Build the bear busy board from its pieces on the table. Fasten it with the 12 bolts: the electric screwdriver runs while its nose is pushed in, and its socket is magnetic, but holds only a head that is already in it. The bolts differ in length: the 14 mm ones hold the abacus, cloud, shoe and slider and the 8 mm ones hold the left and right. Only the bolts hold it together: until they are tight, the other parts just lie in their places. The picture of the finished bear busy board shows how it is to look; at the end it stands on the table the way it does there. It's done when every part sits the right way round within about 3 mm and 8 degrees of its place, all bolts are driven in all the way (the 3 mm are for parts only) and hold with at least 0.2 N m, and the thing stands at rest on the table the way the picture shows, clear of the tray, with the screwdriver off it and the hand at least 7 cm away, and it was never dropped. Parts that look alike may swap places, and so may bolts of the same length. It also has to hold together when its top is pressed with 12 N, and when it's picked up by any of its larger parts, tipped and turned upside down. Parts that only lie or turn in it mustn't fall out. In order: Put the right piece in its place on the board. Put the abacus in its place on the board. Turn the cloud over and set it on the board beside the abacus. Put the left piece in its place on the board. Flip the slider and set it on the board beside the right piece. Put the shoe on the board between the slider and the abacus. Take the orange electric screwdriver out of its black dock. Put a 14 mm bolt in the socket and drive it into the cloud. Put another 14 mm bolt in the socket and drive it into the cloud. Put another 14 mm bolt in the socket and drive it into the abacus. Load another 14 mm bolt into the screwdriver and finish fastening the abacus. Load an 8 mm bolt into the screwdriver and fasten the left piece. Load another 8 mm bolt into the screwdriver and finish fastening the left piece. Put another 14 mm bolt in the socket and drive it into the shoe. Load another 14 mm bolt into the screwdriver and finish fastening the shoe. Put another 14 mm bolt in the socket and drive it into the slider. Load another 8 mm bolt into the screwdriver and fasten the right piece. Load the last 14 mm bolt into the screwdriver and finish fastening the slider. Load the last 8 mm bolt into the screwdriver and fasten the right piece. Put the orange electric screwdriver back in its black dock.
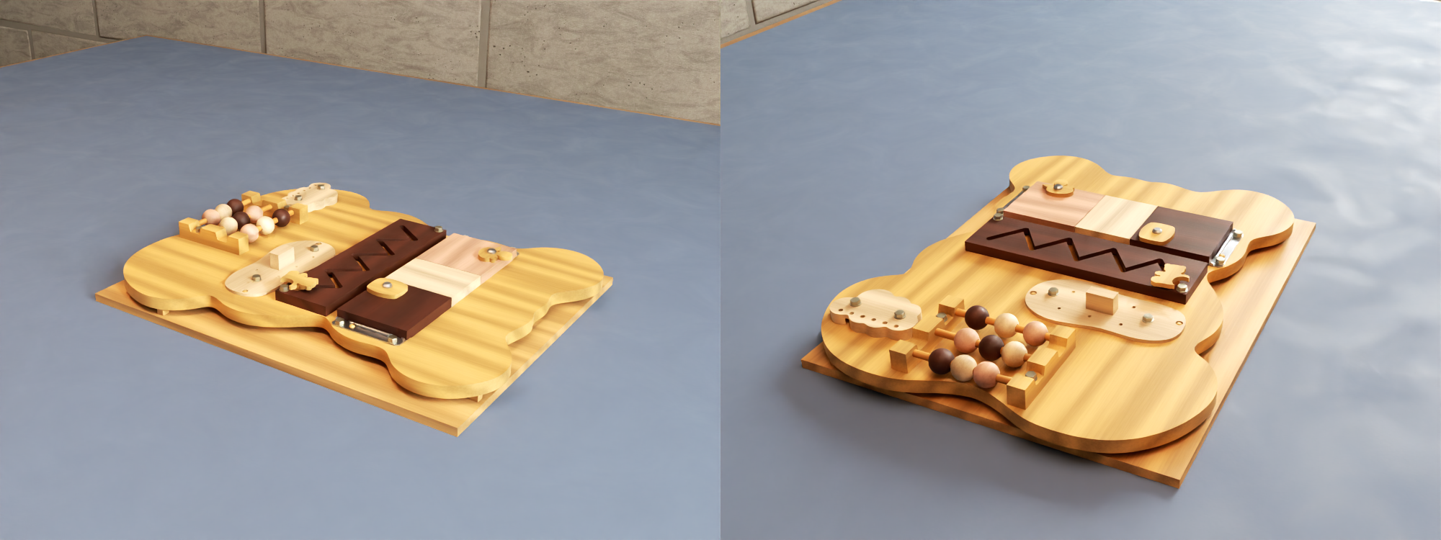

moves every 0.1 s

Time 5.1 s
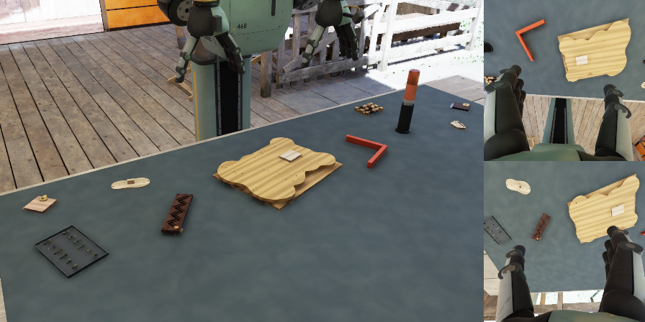C530 R482580499500600500587500550126t500425645i523574647m500574647r477574647e424492549 L558583535500600500413500450126t500576645i523426647m500426647r477426647e594499602

R500499502 L500499502
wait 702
R501496501 L501496501
R501489501e502490498 L501490501e500491499
R500481502e502481498 L500482502e500482498
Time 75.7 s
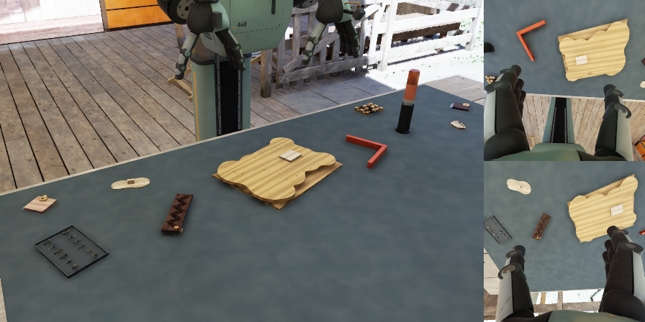C530 R482577499500600500587500550126t500425645i523574647m500574647r477574647e424490549 L559580535500600500413500450126t500576645i523426647m500426647r477426647e594498602

R500475502e502475498 L500476502e501476498
R500471502e502472498 L500472502e500473498
R500470502e502470497 L500470502e500470498
R501470501e502468496 L500469502e501469497
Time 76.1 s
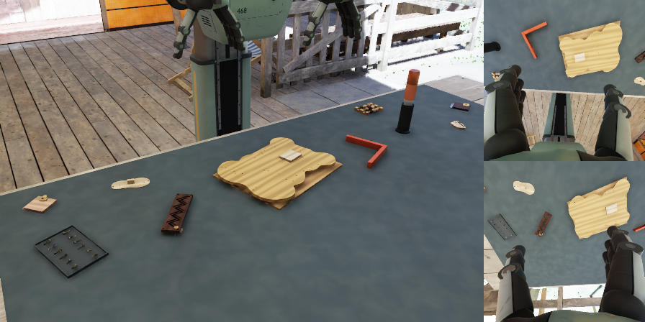C530 R482565499500600500587500550126t500425645i523574647m500574647r477574647e424479550 L558567536500600500413500450126t500576645i523426647m500426647r477426647e594486603

R501473501e501468494 L501473501e503470495
R500477502e500471493 L501478501e503474495
R500484502e499477493 L501485501e504479494
R500492501e500486493 L500493502e504488495
